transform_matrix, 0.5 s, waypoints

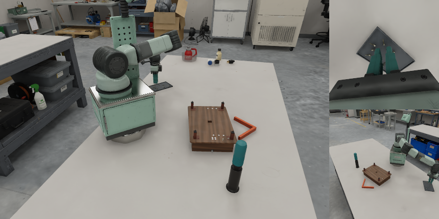R -406 362 45, 0 0 -100, -83 55 0, 13. Camera 920 -245 697, -76 39 -52, 46 89 -2
matrix: -0.552 -0.834 0.001 -0.406 -0.834 0.552 0.000 0.362 0.000 -0.001 -1.000 0.045; gripper: 0.013

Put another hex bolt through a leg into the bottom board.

matrix: -0.552 -0.834 0.001 -0.407 -0.834 0.552 0.001 0.364 -0.001 -0.001 -1.000 0.016
